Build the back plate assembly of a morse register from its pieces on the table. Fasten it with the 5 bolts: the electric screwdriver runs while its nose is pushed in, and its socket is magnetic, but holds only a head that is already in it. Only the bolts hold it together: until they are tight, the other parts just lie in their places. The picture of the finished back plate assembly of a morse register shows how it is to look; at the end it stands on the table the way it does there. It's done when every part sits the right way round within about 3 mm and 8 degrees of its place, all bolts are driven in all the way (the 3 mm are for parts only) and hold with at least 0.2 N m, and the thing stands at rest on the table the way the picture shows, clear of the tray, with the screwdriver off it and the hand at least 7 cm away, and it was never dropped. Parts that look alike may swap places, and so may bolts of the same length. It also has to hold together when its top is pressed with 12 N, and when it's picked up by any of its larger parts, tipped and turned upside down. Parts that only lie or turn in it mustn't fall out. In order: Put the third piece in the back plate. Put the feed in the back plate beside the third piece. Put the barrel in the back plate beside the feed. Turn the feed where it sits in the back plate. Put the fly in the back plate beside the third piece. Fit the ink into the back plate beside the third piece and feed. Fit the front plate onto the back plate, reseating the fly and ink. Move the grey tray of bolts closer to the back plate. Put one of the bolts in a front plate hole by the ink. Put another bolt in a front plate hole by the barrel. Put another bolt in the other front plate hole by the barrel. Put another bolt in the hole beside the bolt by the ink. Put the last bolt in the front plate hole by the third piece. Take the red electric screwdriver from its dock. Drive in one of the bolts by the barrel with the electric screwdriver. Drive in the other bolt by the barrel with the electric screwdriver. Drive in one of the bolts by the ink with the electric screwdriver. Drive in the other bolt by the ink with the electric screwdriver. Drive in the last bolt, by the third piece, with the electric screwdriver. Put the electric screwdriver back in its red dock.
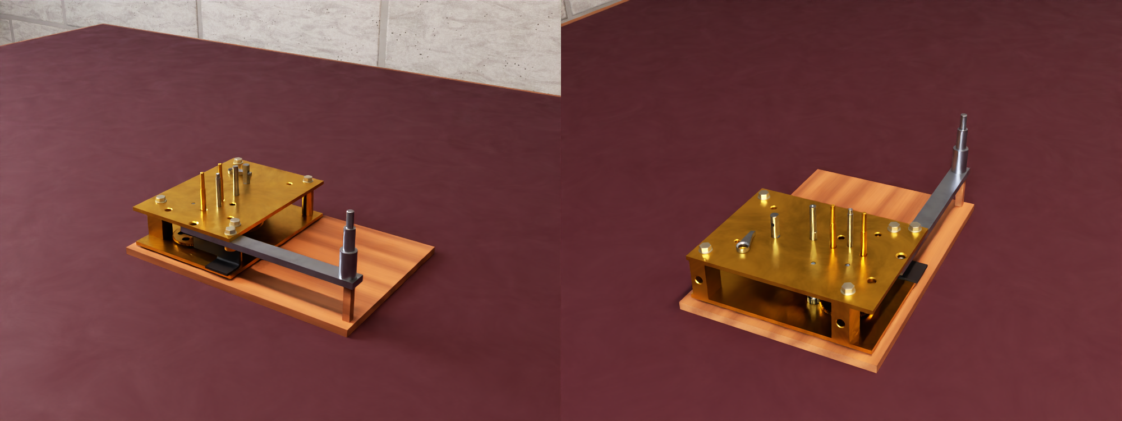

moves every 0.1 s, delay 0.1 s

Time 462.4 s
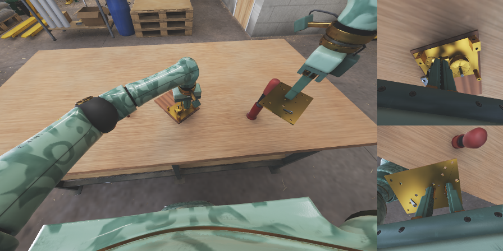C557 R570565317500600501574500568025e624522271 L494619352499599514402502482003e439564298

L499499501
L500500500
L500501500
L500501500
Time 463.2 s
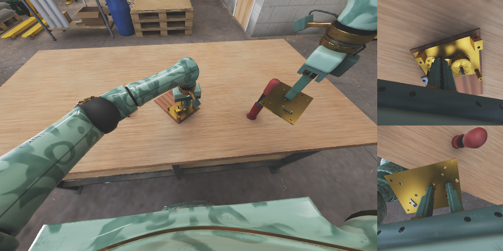C557 R570565317500600501574500568025e624522271 L494619353499599514402502482003e440564298

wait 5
L499500500499500500500
L499500500497500501500
L499500500496500502500
L500500501495500502500
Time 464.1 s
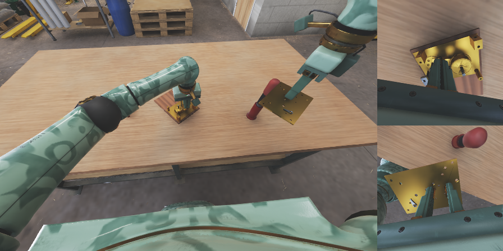C557 R570565317500600501574500568025e624522271 L494620353499599511402501482003e441563298

L500500501495500501500
L500500501496500501500
L500500501496500501500
L500500500496500501500
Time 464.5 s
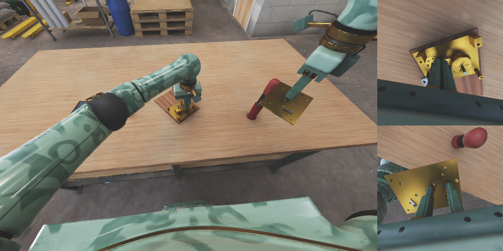C557 R570565317500600501574500568025e624522271 L494620354497600503402497482003e446561298

L500500500497500501500
hold
hold
hold
